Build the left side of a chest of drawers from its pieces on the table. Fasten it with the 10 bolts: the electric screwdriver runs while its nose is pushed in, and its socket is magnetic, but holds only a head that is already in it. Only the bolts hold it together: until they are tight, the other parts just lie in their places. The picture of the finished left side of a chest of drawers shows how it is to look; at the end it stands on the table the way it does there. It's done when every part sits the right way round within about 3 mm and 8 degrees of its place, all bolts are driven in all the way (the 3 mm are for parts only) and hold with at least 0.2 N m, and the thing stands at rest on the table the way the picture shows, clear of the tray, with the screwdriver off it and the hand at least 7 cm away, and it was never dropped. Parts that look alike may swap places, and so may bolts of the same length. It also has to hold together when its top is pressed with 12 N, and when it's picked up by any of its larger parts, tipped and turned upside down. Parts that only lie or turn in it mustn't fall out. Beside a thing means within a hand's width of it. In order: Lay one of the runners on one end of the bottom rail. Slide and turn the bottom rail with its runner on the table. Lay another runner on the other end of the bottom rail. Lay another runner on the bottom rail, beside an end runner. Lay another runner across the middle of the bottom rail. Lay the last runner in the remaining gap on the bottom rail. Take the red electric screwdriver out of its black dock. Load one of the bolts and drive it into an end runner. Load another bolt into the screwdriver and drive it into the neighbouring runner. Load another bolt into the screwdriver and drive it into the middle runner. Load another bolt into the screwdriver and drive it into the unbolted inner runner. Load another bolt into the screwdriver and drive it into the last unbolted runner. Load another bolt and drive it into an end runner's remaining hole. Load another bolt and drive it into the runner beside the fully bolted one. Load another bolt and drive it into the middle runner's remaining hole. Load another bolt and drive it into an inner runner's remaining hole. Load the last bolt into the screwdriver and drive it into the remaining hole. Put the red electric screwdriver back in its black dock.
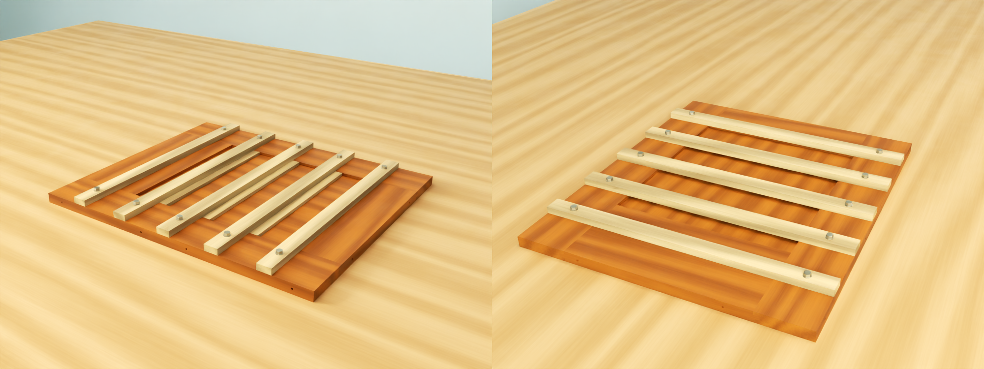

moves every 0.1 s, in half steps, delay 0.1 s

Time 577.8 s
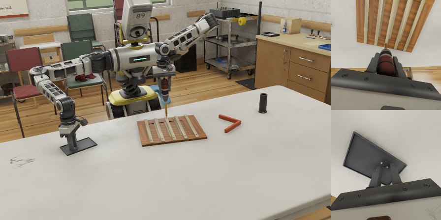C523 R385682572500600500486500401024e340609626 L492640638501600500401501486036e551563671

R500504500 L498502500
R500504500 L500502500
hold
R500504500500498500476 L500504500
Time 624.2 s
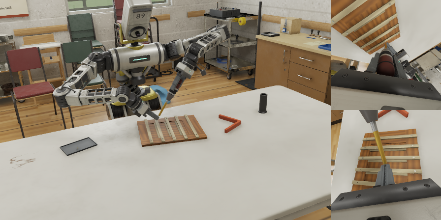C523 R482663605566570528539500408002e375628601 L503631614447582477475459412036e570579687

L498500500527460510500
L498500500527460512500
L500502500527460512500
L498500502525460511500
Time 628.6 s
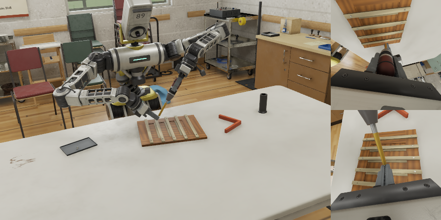C523 R482663605566570528539500408001e375628601 L502631614447582477483464408036e570578687

hold
hold
hold
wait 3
R500502500500500500514
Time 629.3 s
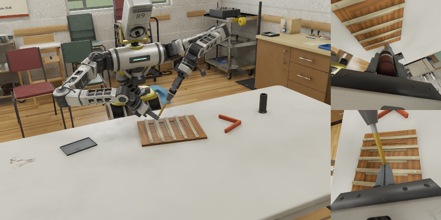C523 R482663605566570528539500408002e375628601 L502631614447582477481463409036e570578687

R500502500500500500510
L500498500
hold
R498498500 L500498500
R486488495498498502500 L506486504
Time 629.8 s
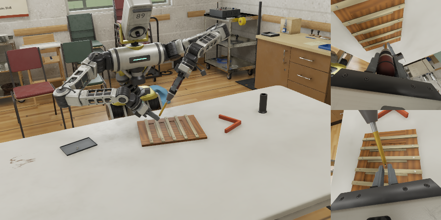C523 R482663605566570528539500408012e374628602 L503631614448582477482463409036e569578687

R467476486496496502500 L511476509498502500500
R439482478486490505500e459470510 L497476520493516488500
R416496471477480509500 L478482531488534473500e482464493
R404506464471474514500 L460492536488546465500
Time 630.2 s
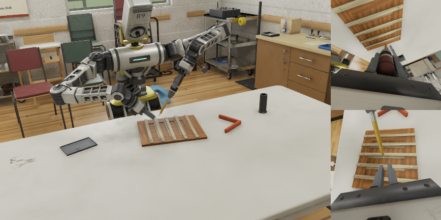C523 R470660600561575526547492412012e366622604 L502627618454586480466462414036e568574688

R400510464469470514500 L452500539488552463500
R398514464469468516500 L450504539490554463500
R398512462471468518500 L450500539494556464500
R399510460473466518500 L450500539498556466500
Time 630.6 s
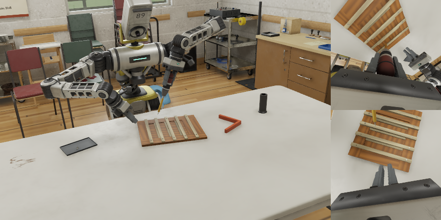C523 R450662593548585520565481426012e356617610 L492628625471595487430470435036e559565680

R399510460475466518500 L450500539500556466500
R398512462475466520500 L450504539502556468500e429466456
R396512462477464521500 L454512537506554472500
R398512464479462521500 L467526526507538482500
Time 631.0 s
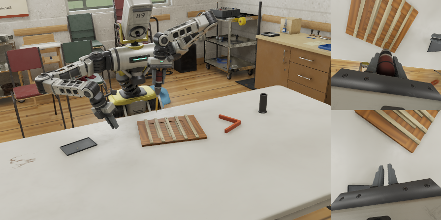C523 R428664585531594513584479450012e348614616 L481629634493600496405492471036e545558670

R400510464481462521500 L483538513504522492500
R398510464481462521500 L494538506
R398510464483462521497 L498530502500502498500
R402516464487464523500 L500516502
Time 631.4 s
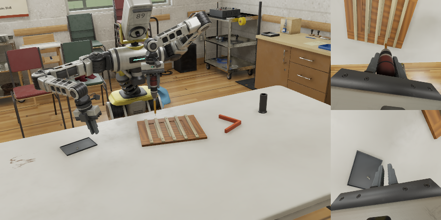C523 R405667576513599506597488478011e343611622 L478636636499600499401499486036e541560664

R412522467489468521500
R443530479493478514500 L500498500
R475534491496490506500
R494526498
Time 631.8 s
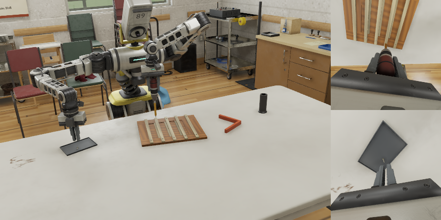C523 R389672571500600501600500499007e341611624 L478638636500600499401500486036e541560664

hold
hold
hold
hold
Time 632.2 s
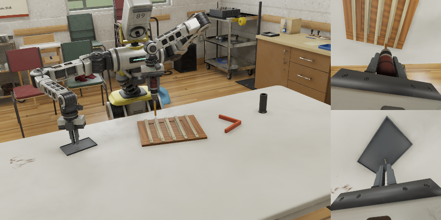C523 R389674571500600500600500499007e341611624 L478638636500600499401500486036e541560664

hold
hold
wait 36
R500504500 L500500498
R500514500 L502502496
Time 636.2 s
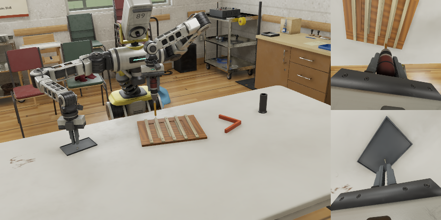C523 R389675571500600500600500499007e341611624 L478638636500600499401500486036e540560664

R500522500500502502500 L502506496
R500524500 L502504498
R500520500 L502502500
R500514500498502500500 L500502500
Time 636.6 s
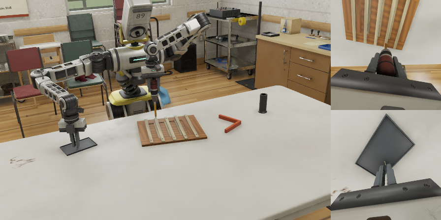C523 R389679571499600500600501498007e342612624 L478639636500600499401500486036e541561664

R502510500
R500508500500500500500 L500500500
R500506500 L500502500
R500506500 L500502500
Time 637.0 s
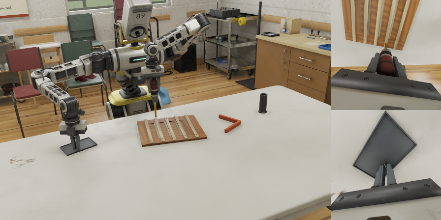C523 R389681570499600500600501497007e342613624 L478640636500600499401500486036e541561663

R500506500 L500502500
R500506500
L500502500
R498502500
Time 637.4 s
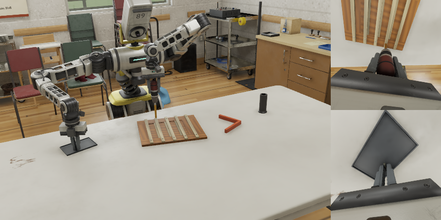C523 R389682570499600500600501498007e342613623 L478641636500600499401500486036e540561663

L500500500
hold
R500502500500500500493
hold
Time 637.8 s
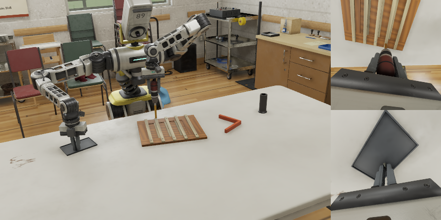C523 R389682570500600500600500498006e342613623 L478641636500600499401500486036e540561663

hold
hold
hold
hold
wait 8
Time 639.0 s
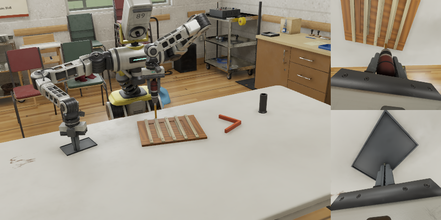C523 R389682570500600500600500498002e342613623 L478641636500600499401500486036e540561663

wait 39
R500492502500502500500 L500500500
R500472502502504498500 L500504500
R521458509504512492500 L500504500
R553462523507522486500 L500504500
R580476533511528483500e511498485 L500504500
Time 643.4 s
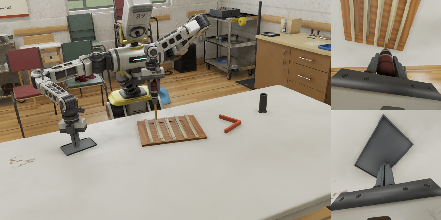C523 R392676572504600501599496491002e342612624 L478642636500600499401500486036e540562662

R594490538513530481500
R599498540513532481500 L500502500
R599500540515532481500 L502504502
R599498540515532481500 L502506502
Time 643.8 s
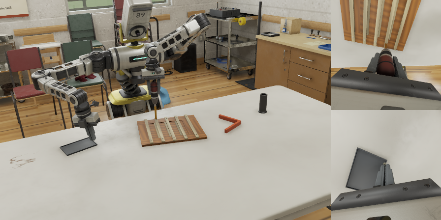C523 R413674581518598508593486467002e346614619 L478643636500600499401500486036e540561662

R599498540517532481500e525514474 L500506502
R598498538519532483500 L498508500
R598498538519530483500 L498506498
R599498540521530483500 L500506498
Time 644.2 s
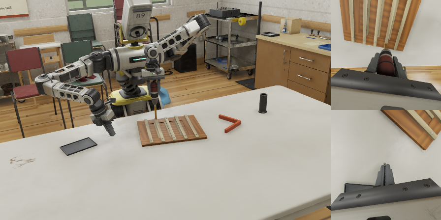C523 R435674589534593515580480444002e353618613 L478643636501600499401500486036e540562662

R599498540523530485500 L502508500
R598496538523530485500
R598498538523528485500
R598498538525528484500e549524475 L500506500
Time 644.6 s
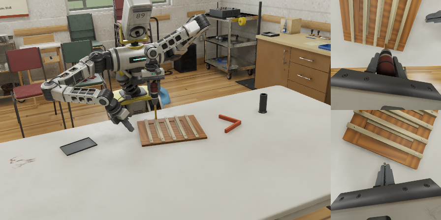C523 R456673598548585521563483424002e362625607 L478643636500600499401500486036e540562662

R598498538527526486500
R594498536527526486500 L500506500
R592498537525524488500
R570508530519518491500
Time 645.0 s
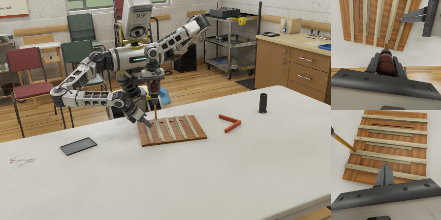C523 R478673607561575527545495411002e374631603 L478644636500600499401500486036e540562662

R535524514510510495500 L500508500
R508530504504504498500
R500522500
R498512498
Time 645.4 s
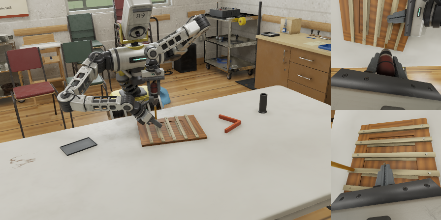C523 R485677610565571528539500408002e377635603 L478644636501600499401500486036e540562661

R498510498
hold
hold
hold
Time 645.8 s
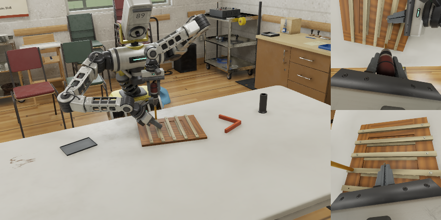C523 R485677610566570528539500408002e377635603 L478644636501600499401500486036e540562661

L502506500
hold
L500508500
hold
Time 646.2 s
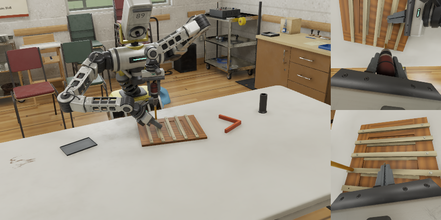C523 R485677610566570528539500408002e377635603 L478644636500600499401500486036e540562662

hold
hold
hold
hold
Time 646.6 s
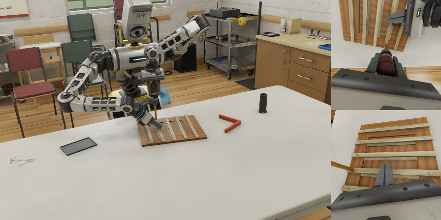C523 R485677610566570528539500408002e377635603 L478644636501600499401500486036e540562661

hold
hold
L502508500
hold
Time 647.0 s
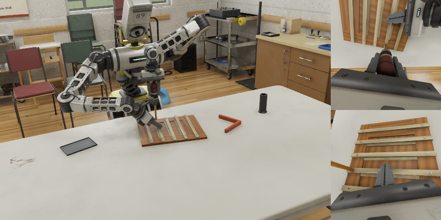C523 R485677610566570528539500408002e377635603 L478644636500600499401500486036e540562661

hold
hold
L500508500
hold
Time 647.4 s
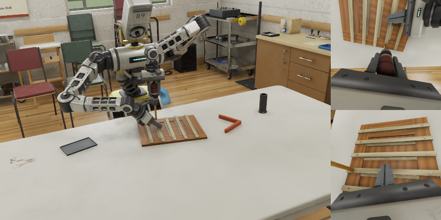C523 R485677610566570528539500408002e377635603 L478644636500600499401500486036e540562661

hold
hold
hold
hold
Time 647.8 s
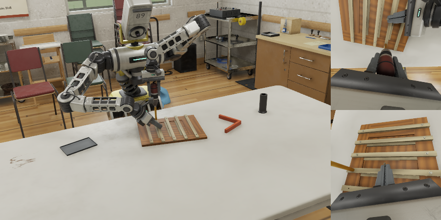C523 R485677610566570528539500408002e377635603 L478645636500600499401500485036e540562661

hold
hold
hold
hold
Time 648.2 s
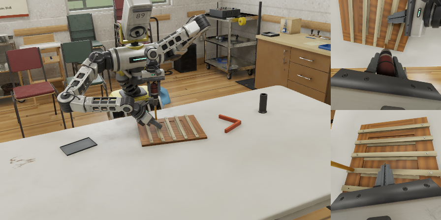C523 R485677610566570528539500408002e377635603 L478645636500600499401500486036e540562661

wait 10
L500502500
L500496500
L500490500
L500484500
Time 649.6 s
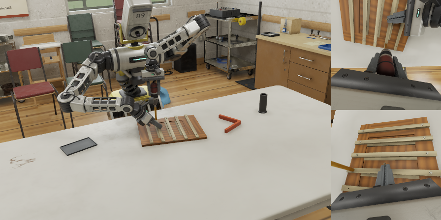C523 R485677610566570528539500408002e377635603 L478644636500600499401500486036e540562662

L502464500
R498506498 L506450496500500504500
R496490496 L525444480495500514500
R494468492 L548442465490500527500e578516559
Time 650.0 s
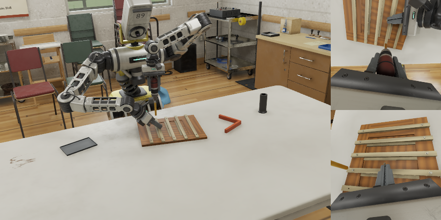C523 R484676610565571528539500408002e377635603 L480634634495600498401495486036e545561667

R485444483 L565454456486500537500
R476438473500498498500 L573470448482500541500
R483458477 L577476443481500543500
R495482488 L575478445482500541500
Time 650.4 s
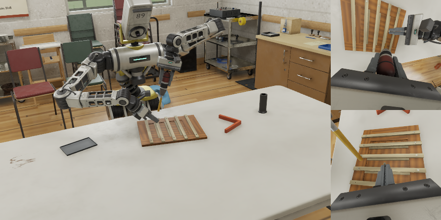C523 R481665605566570528540500408002e374630602 L496626623466593486407464489036e566574682

R502496496 L555496451484500535500
L529516456488500527500
L504526470493500514500
L489526485
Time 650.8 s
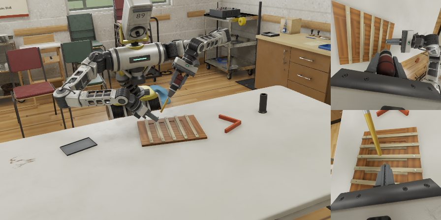C523 R481665605565570528540500408002e374629602 L503629613448582478417445493036e572585686

L486516497
hold
R500500500 L500498500500500502500
hold
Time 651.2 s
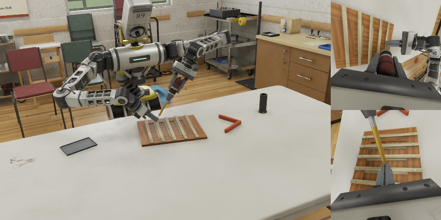C523 R481665605565570528540500408002e374629602 L502631613448582478417445493036e572586685

hold
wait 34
R500498500
R502494500
R504490500
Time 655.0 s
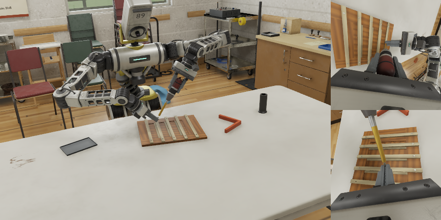C523 R481664605566570528540500408002e374629602 L502631613447582478417445493036e572586685

R504492502
R504496502 L500498500502496502500
R502498498 L500498500512480505500
R502498498 L500498500521466509500e496484504
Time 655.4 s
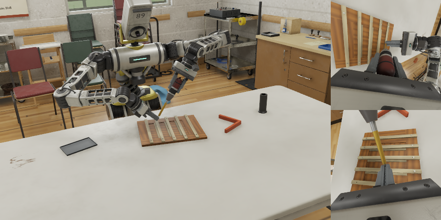C523 R482663605565570528540500408002e375629602 L502631613447582478418444489036e572586685

R502500502 L500500502525460513500
R502500506 L500500502527460512500
R500496504 L500498500527460512500
R496494500 L500500500527458512500
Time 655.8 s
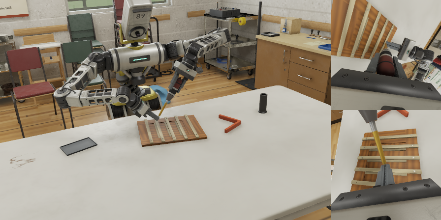C523 R482663605565570528540500408002e375629602 L502631613447582478433444451036e571583686

R500496500 L500500500527458510500
L500500500527460510500
R504498500 L500500500527460510500
R502498500 L500500500527458510500
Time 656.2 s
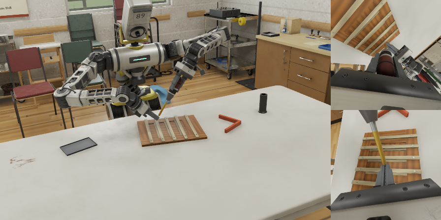C523 R482663605565570528540500408002e375629601 L502631613447582478455450426036e570581686

L500500502527458510500
L500500502527460510500e494480502
L500500500527460510500
L500500500527460510500
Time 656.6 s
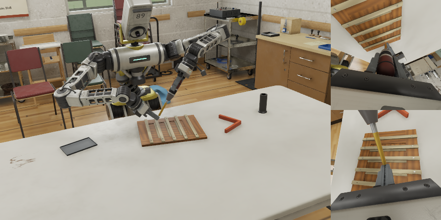C523 R482663605565570528540500408001e375629602 L502631613447582477485465408036e569577687

L500500502527460510500
L500498502527458510500
L500498502527458510500
L500500500527460510500
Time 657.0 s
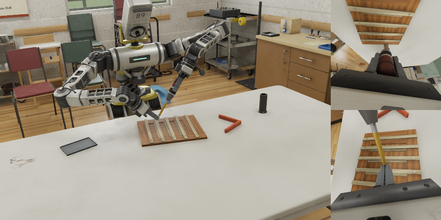C523 R482663605565570528540500408001e375629602 L502631614447582477522487403036e568574687

L500500500527460510500
L500498502525464509500
L500498502514478505500
hold
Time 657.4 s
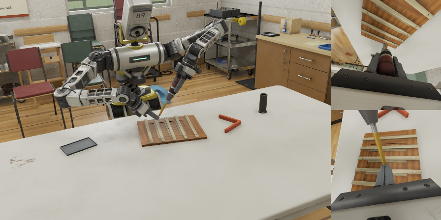C523 R482663605565570528540500408001e375629602 L502631614447582477545504411036e567572688

hold
hold
hold
hold
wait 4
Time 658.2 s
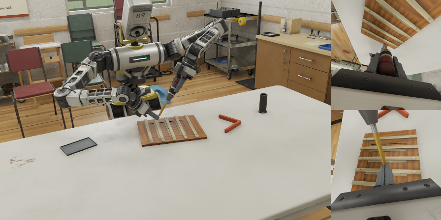C523 R482663605565570528540500408001e375629602 L502631614447582477546504411036e567572688

hold
hold
hold
hold
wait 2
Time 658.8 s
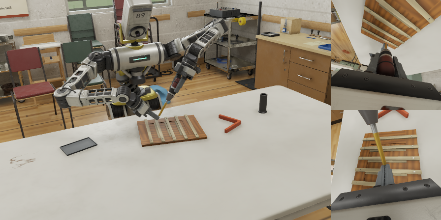C523 R482663605565570528540500408001e375629602 L502631614447582477546504411036e567572688

hold
hold
hold
hold
